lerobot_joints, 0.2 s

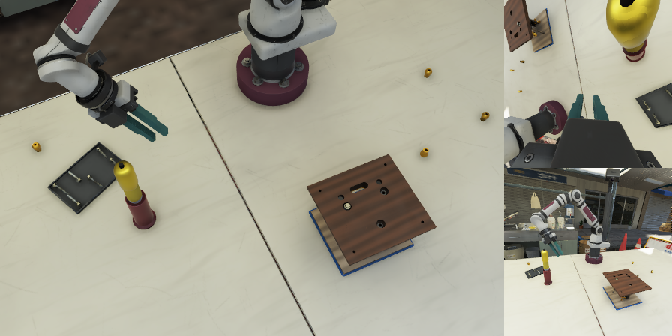R joints 79 37 91 -12 93 -95, 133 -321 153, 18 46 -87, -26 -83 -50, 19. Camera 719 -395 1005, -45 21 -87, 43 90 0
{"j1.pos": 78.6, "j2.pos": 36.7, "j3.pos": 91.2, "j4.pos": -11.8, "j5.pos": 93.4, "j6.pos": -95.4, "grip.pos": 23}

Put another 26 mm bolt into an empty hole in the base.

{"j1.pos": 81.6, "j2.pos": 37.5, "j3.pos": 91.7, "j4.pos": -13.9, "j5.pos": 82.1, "j6.pos": -106.0, "grip.pos": 23}
